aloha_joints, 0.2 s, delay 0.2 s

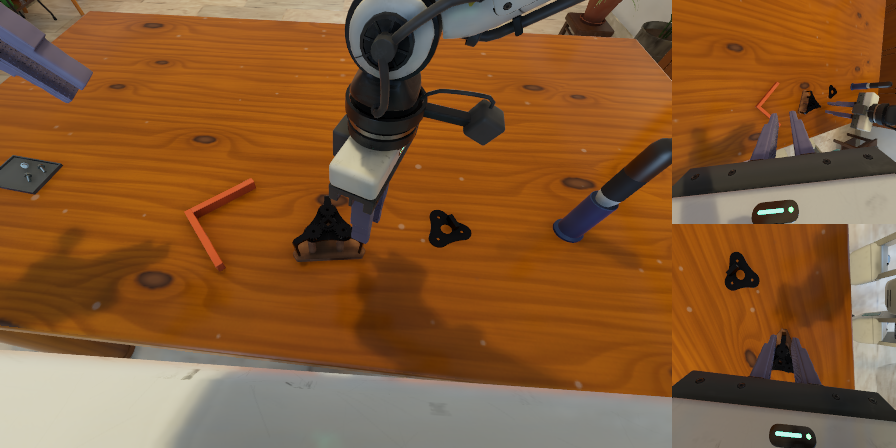R joints 131 7 -127 108 -53 55 9, 375 -24 96, 0 0 -100, -91 41 0, 28. L joints 139 73 -121 95 -48 87 27, 432 316 261, 11 -52 -85, 4 -85 53, 22. Torso joints 257. Base. Head 4 57. Camera 140 5 452, 54 4 -84, 6 -100 0
[2.427, 1.277, -2.104, 1.663, -0.846, 1.524, 0.480, 0.17, 2.286, 0.124, -2.216, 1.882, -0.920, 0.962, 0.151, 0.22, 0.257, 0.000, 0.000, 0.000, 0.064, 0.994]

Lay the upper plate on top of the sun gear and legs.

[2.428, 1.278, -2.104, 1.664, -0.846, 1.524, 0.480, 0.17, 2.292, 0.133, -2.211, 1.879, -0.912, 0.976, 0.145, 0.22, 0.257, 0.000, 0.000, 0.000, 0.064, 0.993]
